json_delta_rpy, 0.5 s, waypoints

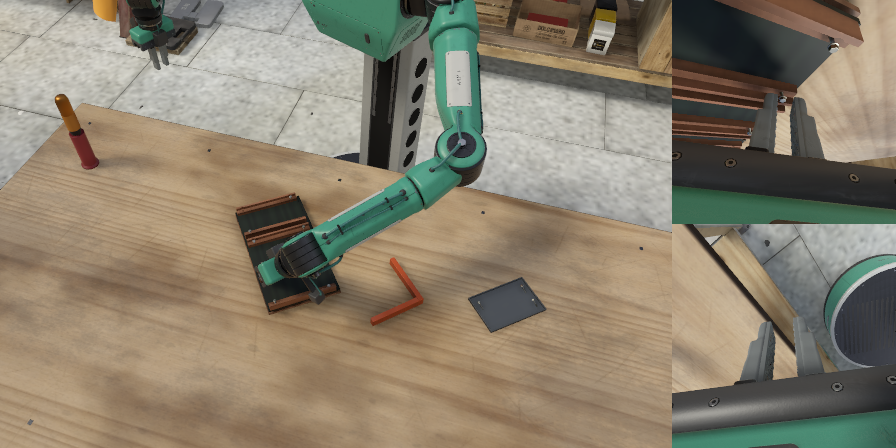R 431 -440 159, 0 0 -100, -100 5 0, 18. L 713 241 50, 2 -56 -83, 96 -21 17, 13. Base. Camera 1186 827 1122, -49 -40 -77, -64 77 0

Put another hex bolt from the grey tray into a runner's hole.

{"right": {"position": {"x": 0.0, "y": 0.1, "z": 0.0}, "rotation": {"roll": -0.1, "pitch": 0.0, "yaw": 0.0}}, "left": {"position": {"x": -46.2, "y": 62.4, "z": 30.9}, "rotation": {"roll": 10.2, "pitch": -1.8, "yaw": 0.3}, "grip": 0.16}}
